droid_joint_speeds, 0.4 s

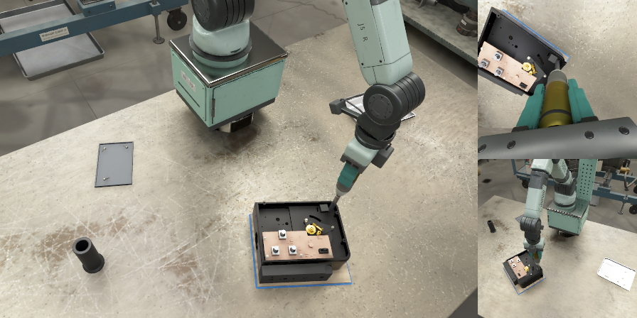R joints 0 33 4 106 -2 41 -10, 471 -5 220, 0 1 -100, -25 97 1, 33. Camera 662 -489 829, -46 40 -80, 57 82 8

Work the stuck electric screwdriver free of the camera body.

[0.00, 0.00, 0.00, 0.00, 0.00, 0.00, 0.00, 0.75]
